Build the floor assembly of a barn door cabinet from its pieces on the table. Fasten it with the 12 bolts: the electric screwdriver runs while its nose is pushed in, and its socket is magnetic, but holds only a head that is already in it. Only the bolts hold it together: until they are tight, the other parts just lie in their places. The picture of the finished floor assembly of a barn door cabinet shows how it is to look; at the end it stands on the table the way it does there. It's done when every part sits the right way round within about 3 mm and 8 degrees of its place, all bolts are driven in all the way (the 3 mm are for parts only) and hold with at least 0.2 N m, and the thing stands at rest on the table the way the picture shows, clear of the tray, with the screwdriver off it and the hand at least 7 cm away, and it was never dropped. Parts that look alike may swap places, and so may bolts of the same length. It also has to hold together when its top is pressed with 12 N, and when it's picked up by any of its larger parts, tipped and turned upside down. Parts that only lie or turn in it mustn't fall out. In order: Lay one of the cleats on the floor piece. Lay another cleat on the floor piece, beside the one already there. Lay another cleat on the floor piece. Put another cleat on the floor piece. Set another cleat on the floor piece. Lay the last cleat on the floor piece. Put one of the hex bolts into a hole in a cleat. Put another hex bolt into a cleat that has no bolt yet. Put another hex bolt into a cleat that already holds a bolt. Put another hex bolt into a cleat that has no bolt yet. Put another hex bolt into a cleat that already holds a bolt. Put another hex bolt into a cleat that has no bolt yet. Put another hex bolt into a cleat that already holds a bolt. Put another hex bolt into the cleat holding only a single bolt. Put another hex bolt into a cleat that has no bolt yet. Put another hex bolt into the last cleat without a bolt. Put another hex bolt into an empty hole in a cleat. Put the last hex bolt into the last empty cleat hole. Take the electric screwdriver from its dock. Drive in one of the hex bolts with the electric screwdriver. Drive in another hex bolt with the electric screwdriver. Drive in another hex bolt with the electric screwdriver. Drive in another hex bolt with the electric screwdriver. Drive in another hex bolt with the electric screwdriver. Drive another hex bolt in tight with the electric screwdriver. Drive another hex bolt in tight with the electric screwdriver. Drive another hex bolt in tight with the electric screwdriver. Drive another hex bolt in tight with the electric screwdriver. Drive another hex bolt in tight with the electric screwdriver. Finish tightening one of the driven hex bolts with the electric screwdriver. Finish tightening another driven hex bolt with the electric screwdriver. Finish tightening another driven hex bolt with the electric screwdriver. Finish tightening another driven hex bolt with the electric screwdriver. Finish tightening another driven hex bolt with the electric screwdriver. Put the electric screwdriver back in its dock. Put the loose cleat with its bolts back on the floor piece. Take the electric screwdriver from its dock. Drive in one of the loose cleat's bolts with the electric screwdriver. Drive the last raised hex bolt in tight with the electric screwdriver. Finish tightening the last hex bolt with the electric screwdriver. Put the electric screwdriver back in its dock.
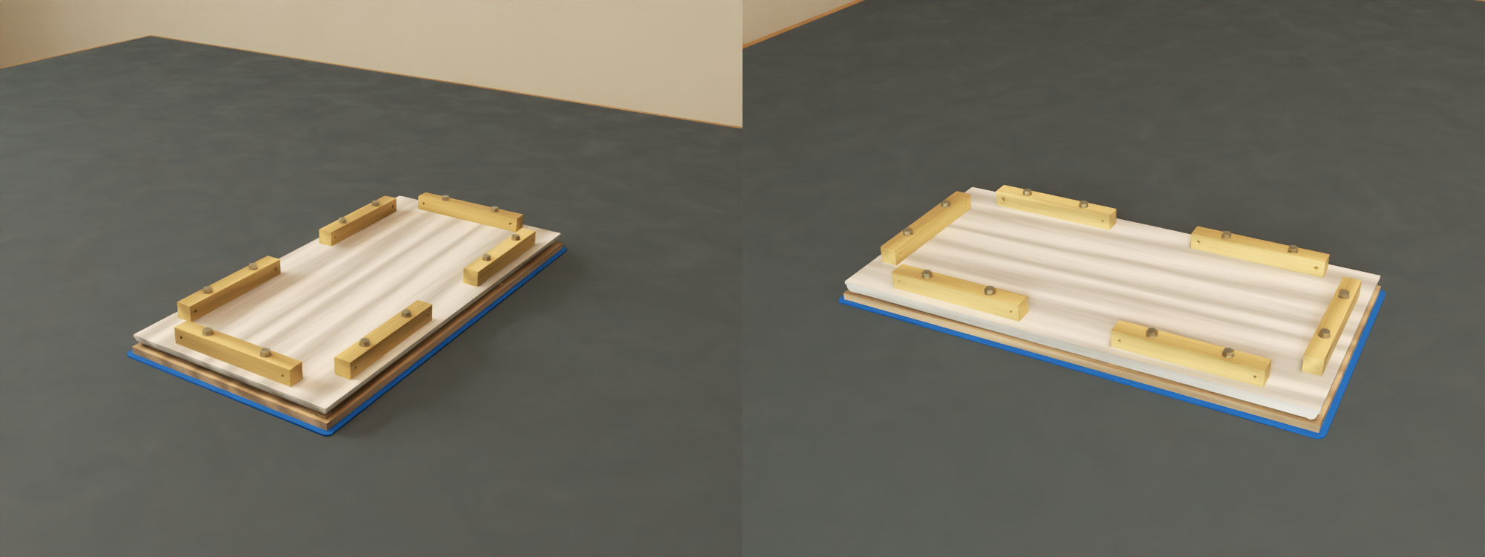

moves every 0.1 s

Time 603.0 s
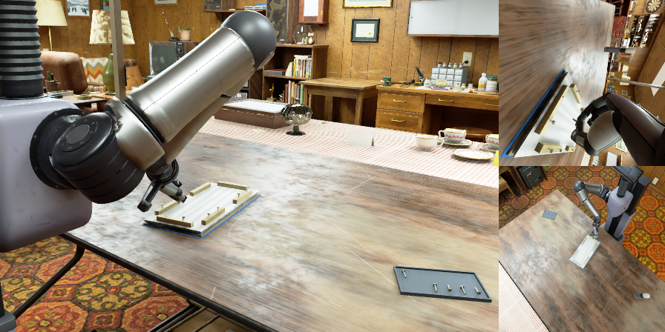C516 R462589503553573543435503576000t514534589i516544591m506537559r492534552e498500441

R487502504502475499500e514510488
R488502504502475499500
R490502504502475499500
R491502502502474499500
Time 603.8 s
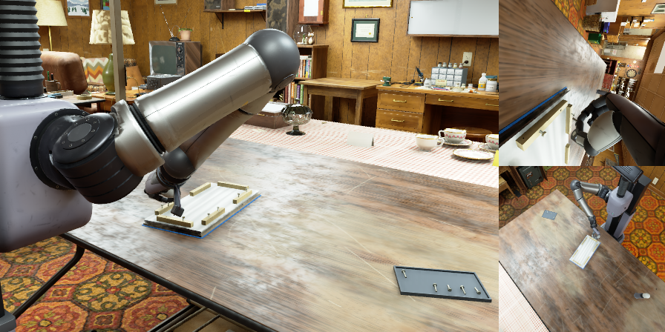C516 R455590506523570568405503530000t514534589i516544591m506537559r492534552e507507433

R496502501502476500500
R496502501501477500500
R497502501501481500500
R498502501501486500500
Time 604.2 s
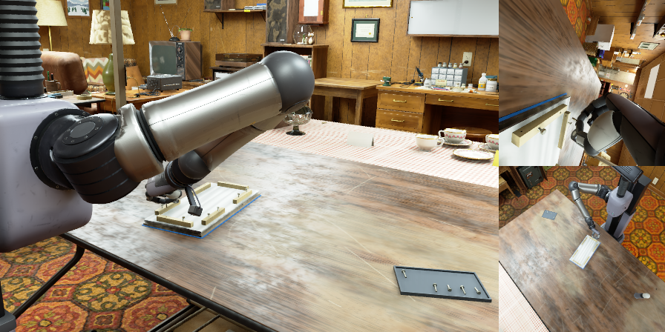C516 R453591506506568573400502506000t514534589i516544591m506537559r492534552e512515429

hold
hold
hold
hold
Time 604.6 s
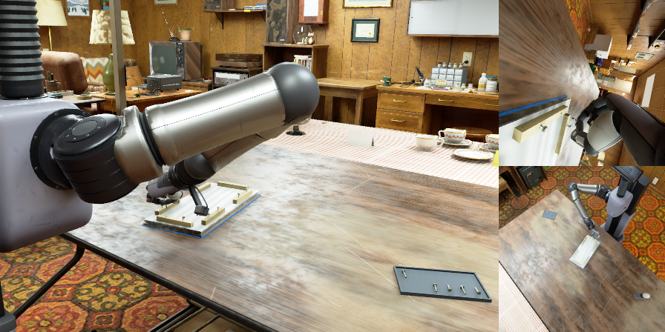C516 R453591507501568573400502499000t514534589i516544591m506537559r492534552e513518428

hold
hold
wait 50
R499500500503500500500
R498503499509500501500
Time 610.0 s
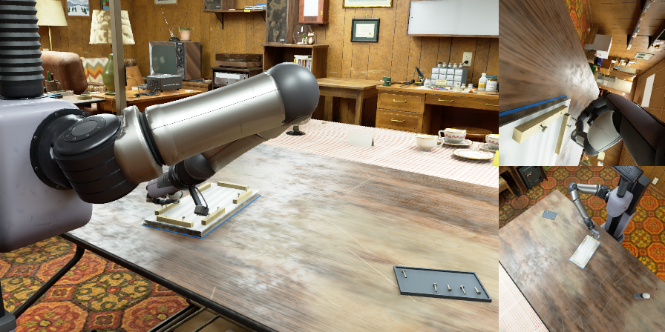C516 R453591507501568574400502499000t514534589i516544591m506537559r492534552e513518427

R498506497515501502500
R498508496520501502500
R499508496522501502500
R499508496523501502500
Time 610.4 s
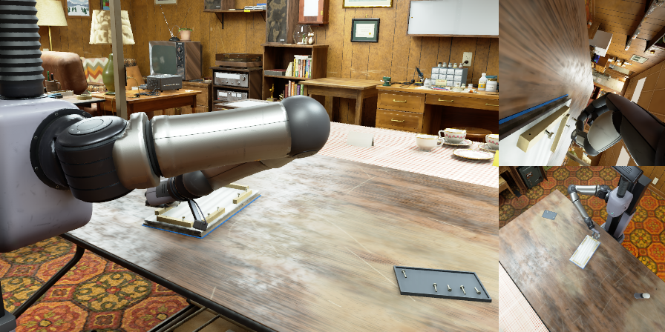C516 R452593506500553585400500500000t514534589i516544591m506537559r492534552e518532421

R501508497520501501500
R502506497514501501500
hold
R500501500503501500500
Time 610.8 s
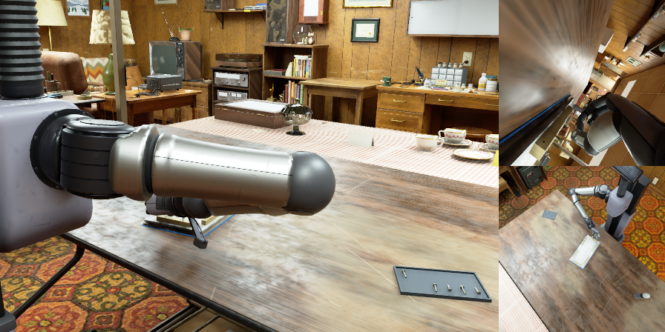C516 R453594506500538592400499500000t514534589i516544591m506537559r492534552e518548411

hold
hold
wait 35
R499500501
R499501501
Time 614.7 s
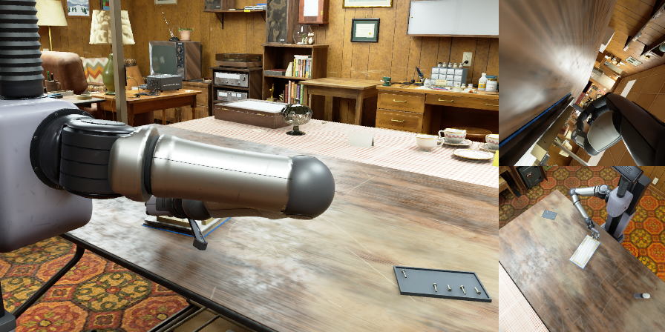C516 R453594506501537593400499501000t514534589i516544591m506537559r492534552e518549411

R499502502
R499503501
R499504501
R499504500
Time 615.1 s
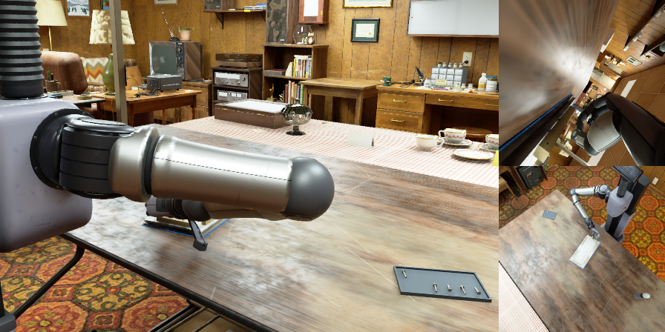C516 R453595506501537593400499501000t514534589i516544591m506537559r492534552e518550411

R499504500
R499504500
hold
hold
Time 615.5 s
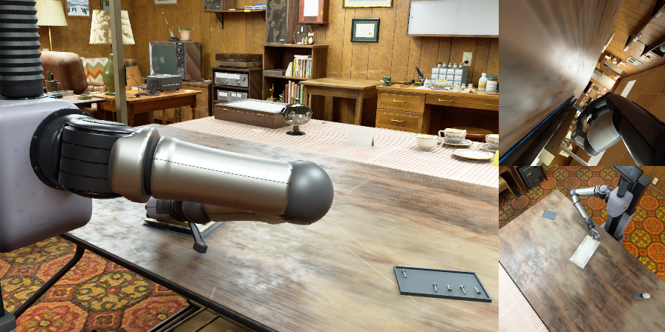C516 R453596506501537593400499501000t514533589i516544592m506537559r492534552e518551411

hold
hold
hold
hold
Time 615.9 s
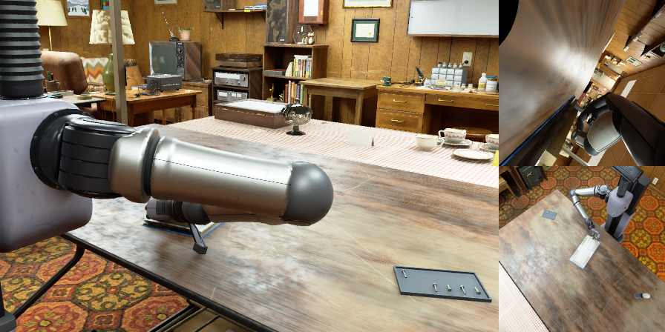C516 R453597506501537593400499501000t514534589i516544591m506537559r492534552e518551411

hold
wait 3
Rt500500501i500501500r500500501
Rt500497501i499503500m500500502r500500502
Rt500495501i499505500m500500503r500500503
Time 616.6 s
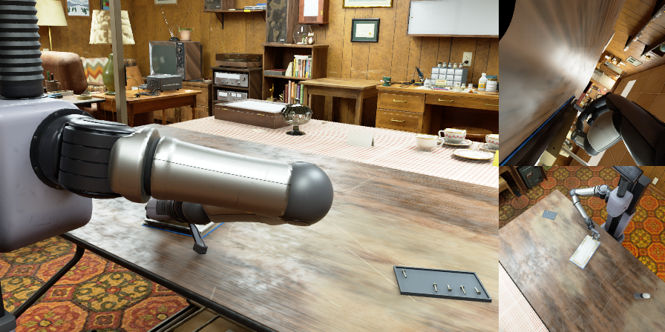C516 R453597506501537593400499501000t514532590i516546591m506537560r492534554e518551411

Ri499505500
hold
hold
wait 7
R499498500499500500500
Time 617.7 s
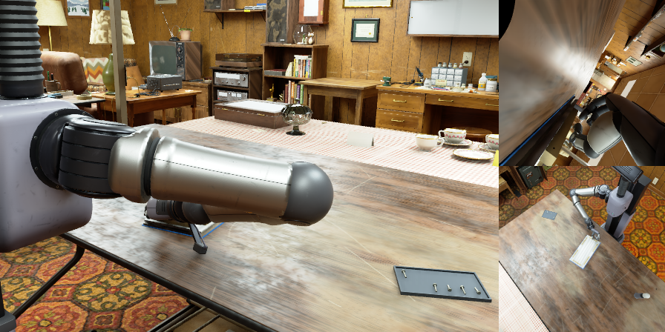C516 R453597506501537593400499501002t514529590i515550591m506537562r492534555e518551411

R499495498497500500500
R499490496492499500500
R499484494487499500500
R500481495482500500500
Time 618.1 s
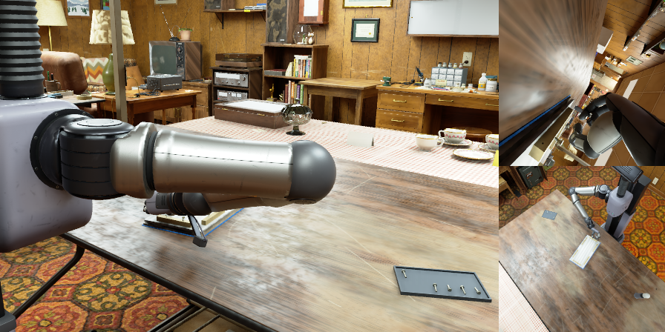C516 R453594505500545589400498501002t514529591i515550591m506537562r492534555e518544414

R500481496478501500500
R501484499476501500500
R500489500475502499500
R500493502476502499500
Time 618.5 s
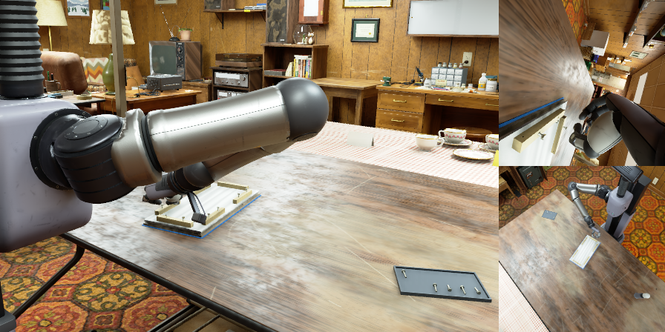C516 R453590503500565576400498502002t514529591i515550591m506537562r492534555e516523421

R500495502477502498500
R500497502480502499500
R500498502484501499500
R499499501489501499500
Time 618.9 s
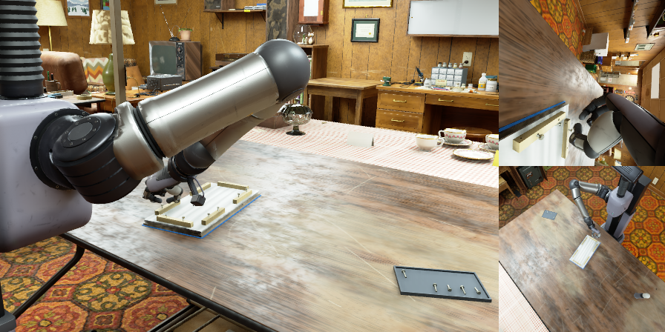C516 R453590503502580560400500504002t514529591i515550591m506537562r492534555e510510429

hold
hold
R499500500
hold
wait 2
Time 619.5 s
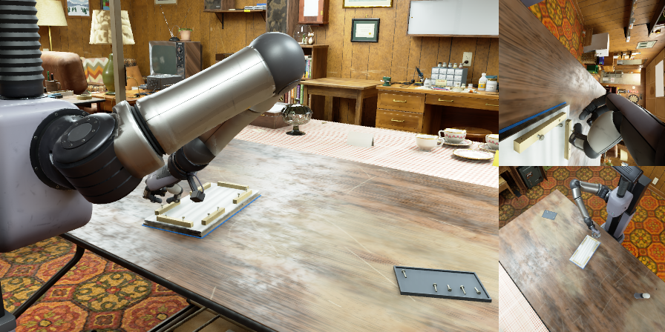C516 R453590503503582558400501504002t514529591i515550591m506537562r492534555e508508430

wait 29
R499500500
R499501500
hold
R499501500
hold
hold
R499500500
hold
hold
hold
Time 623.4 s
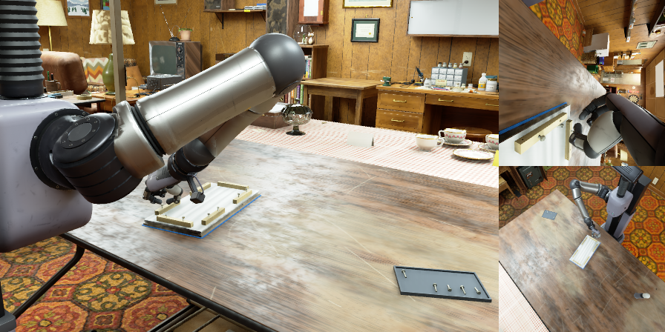C516 R453590503503582558400501504002t514529591i515550591m506537562r492534555e508508431

Rt500501499i500498503
Rt501504494i499497509
Rt502507487i499493512
Rt503507482i500491509
hold
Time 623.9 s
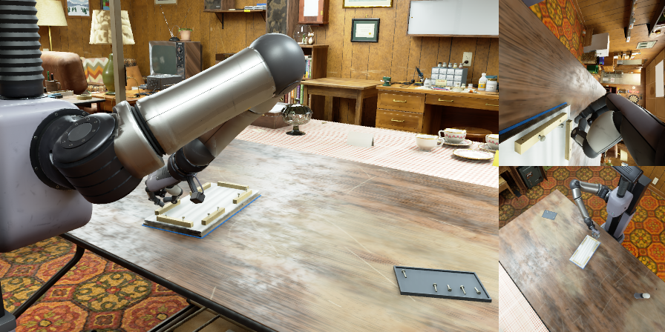C516 R453590503503582558400501504000t516536578i514546605m506537562r492534555e508508431

Rt501502492
Rt500501495
Rt500500496
Rt500500498
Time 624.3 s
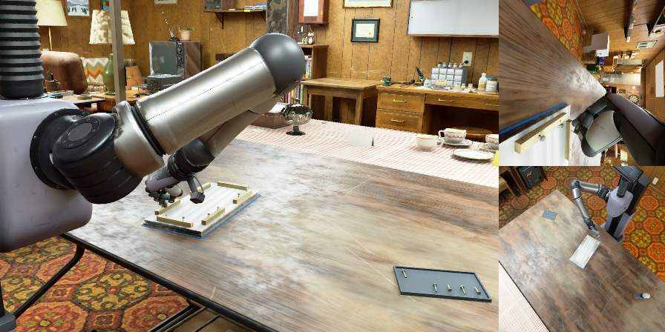C516 R453590503503582558400501504000t517537568i515540605m506537562r492534555e508508431

Rt501500498
R499499500500502500500
R499499500499504500500
R498497501498509501500
R497496502496515501500
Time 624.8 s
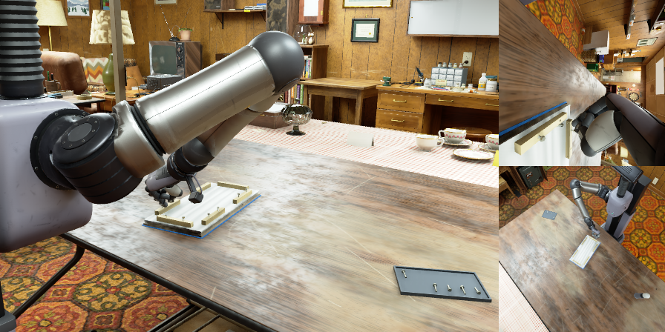C516 R453590503505582557400500508000t518537567i515540605m506537562r492534555e507507431

R496495503494520501500
R496494503494522501500
R496494504494524501500
R496495504494524502500e474476511
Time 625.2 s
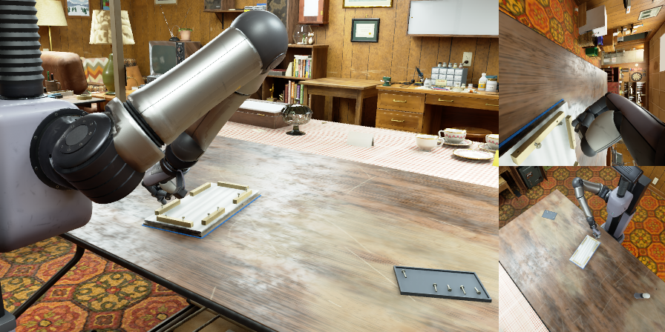C516 R452589504515586549404500529000t518537567i515540605m506537562r492534555e501499434

R497496504494525502500
R497497504494524503500
R497497504494525503500
R497498504494524504500
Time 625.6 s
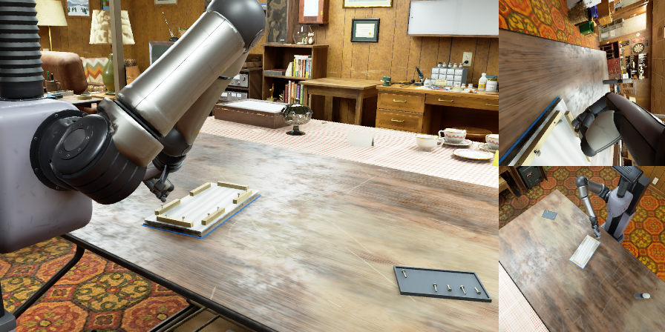C516 R452588505524589538416500554000t518537567i515540605m506537562r492534555e492492438

R497498504495524504500
R497499505495524504500
R497499505495524505500e476489512
R497499506496525505500
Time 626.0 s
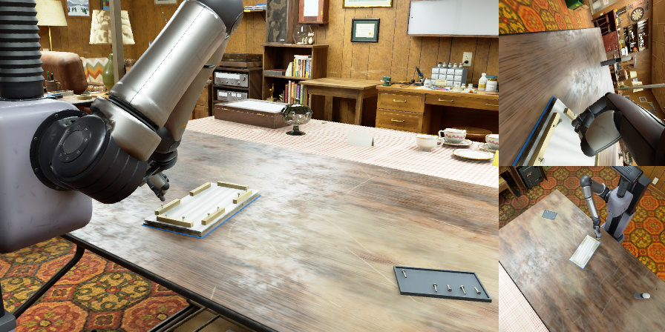C516 R451587506528592526432500574000t518537567i515540605m506537562r492534555e484488442

R497499505496525505500
R497500505496525505500
R496500505497524506500e480495509
R496501505497524506500
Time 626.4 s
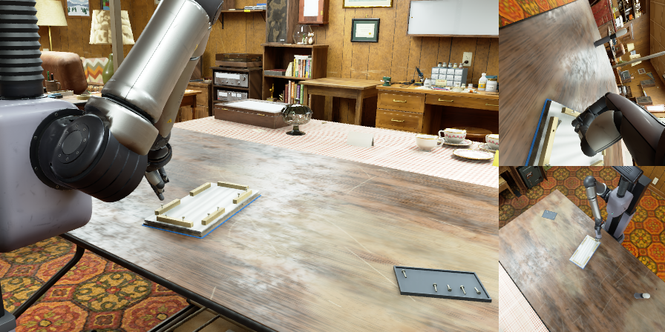C516 R450587507528595514454500589000t518537567i515540605m506537562r492534555e476485445

R497501505498524506500
R498501504498524506500
R498501504499524506500
R498501504499525507500e489501507
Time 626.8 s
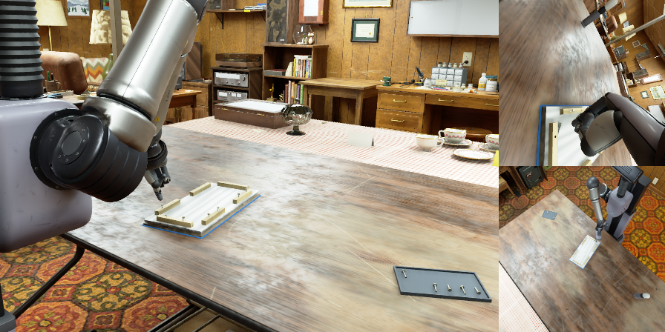C516 R449588508524597505479500598000t518537567i515540605m506537562r492534555e471484448

R499502504499525507500
R499502503500525507500
R499502503500524507500
R498503502501524506500
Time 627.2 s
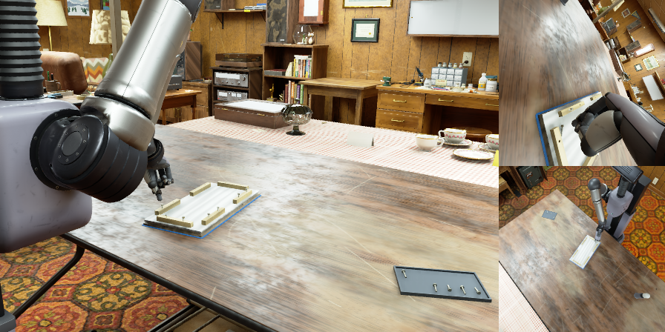C516 R449589509517599499506500600000t518537567i515540605m506537562r492534555e468485450

R498503502501524506500
R499503502502524506500
R500503502502524506500
R500504501502524506500
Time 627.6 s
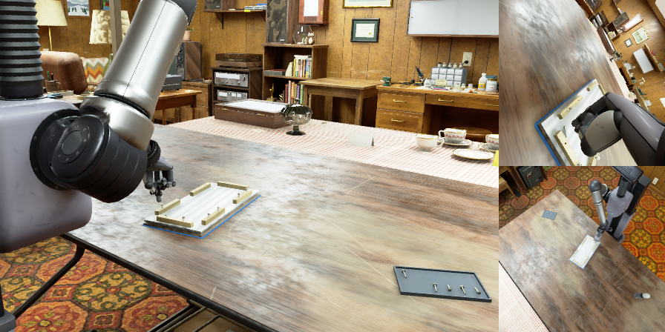C516 R448590509510599497531499595000t518537567i515540605m506537562r492534555e466486453

R500504501503524506500
R499503500503523506500
R499503499503520505500
R499502499502515504500
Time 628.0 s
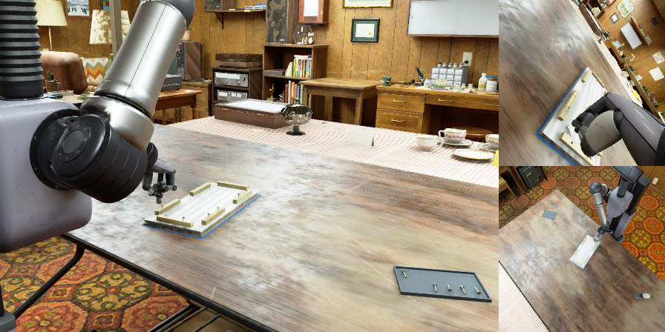C516 R448591510503600499554500584000t518537567i515540605m506537562r492534555e465488455

R500501500501510502500
hold
hold
hold
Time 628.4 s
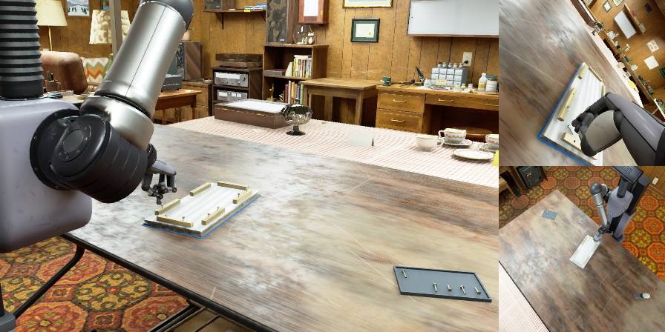C516 R448591510501600499561500579000t518537567i515540605m506537562r492534555e465489456

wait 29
R499500500
R500505500
R500511500
R500515500
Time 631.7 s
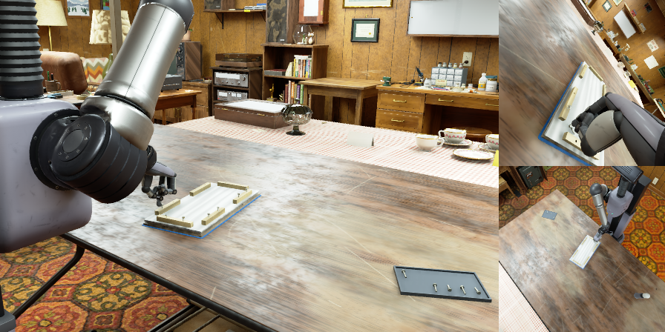C516 R448593510501600499561500579000t518537567i515540605m506537562r492534555e465489457

R500515500
R500513501
R500511501
R500509500
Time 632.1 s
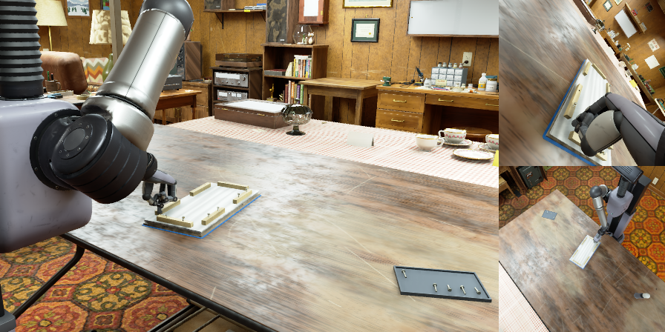C516 R448597510501600499561500579000t518537567i515540605m506537562r492534555e464492459

R501507499
R503505498
R505503497
R507501497
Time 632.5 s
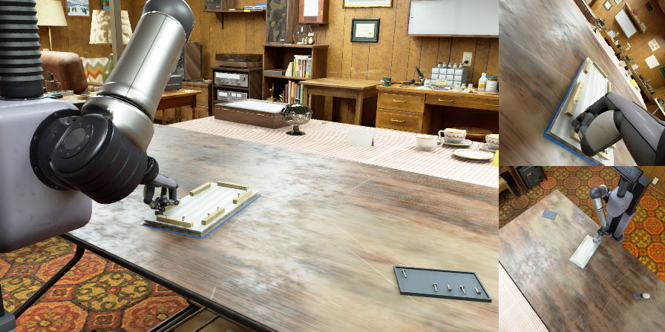C516 R449599509501600499561500579000t518537567i515540605m506537562r492534555e464493460

R507500497
R507500499
R506500501
R505500504
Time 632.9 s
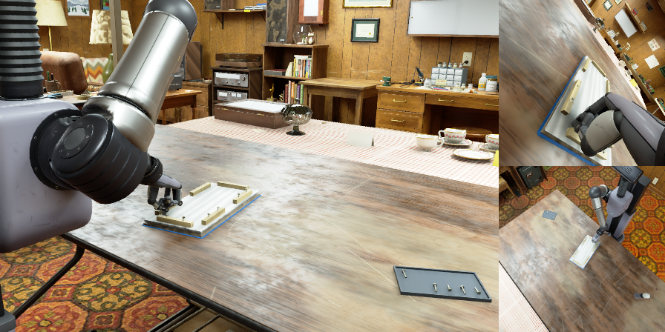C516 R451599509501600499561500579000t518537567i515540604m506537562r492534555e466493460

R505500506
R504499507
R504499507
R504500508
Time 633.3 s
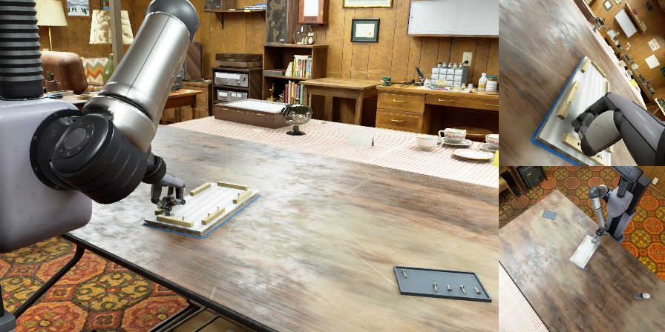C516 R452599511501600499561500579000t518537567i515540604m506537562r492534555e466493460

R505500507
R505499507
R506499507
R506499507
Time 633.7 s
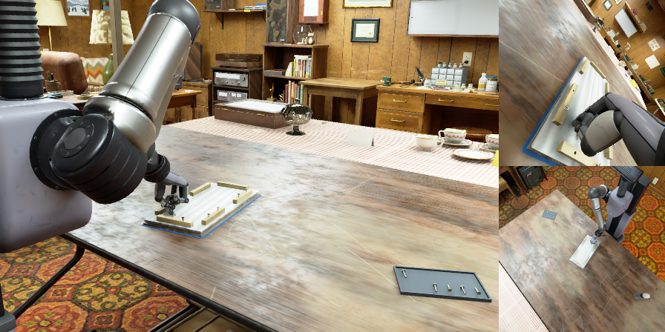C516 R454599514501600499561500579000t518537567i515540604m506537562r492534555e467494460

R506500507
R506500507
R506500507
R507499507
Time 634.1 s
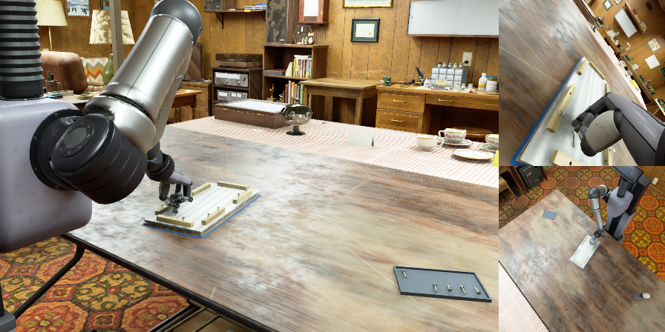C516 R456599516501600499561500579000t518537567i515540604m506537562r492534555e468494460

R506499506
R505497505
R504493503
R503488501
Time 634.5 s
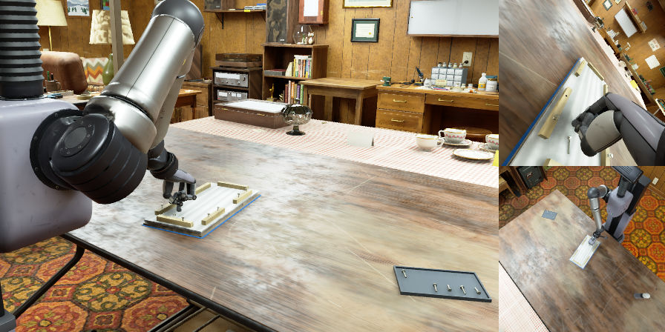C516 R458598517501600499561500579000t518537567i515540604m506537562r492534555e468495460

R504483498
R505479496
R507477494
R506482495
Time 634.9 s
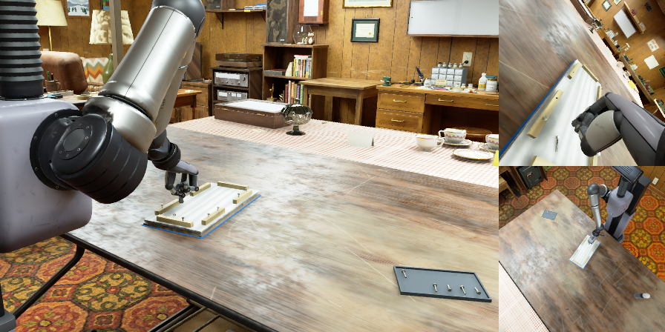C516 R460592516501600500561500579000t518537567i515540604m506537562r492534555e469491456

hold
hold
R500498500
hold
hold
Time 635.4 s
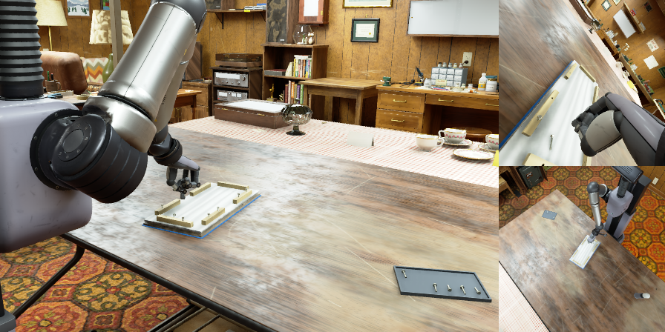C516 R461590516501600499561500579000t518537567i515540604m506537562r492534555e470489454

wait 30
R499501500
R499502500
R499503500
R500503501
hold
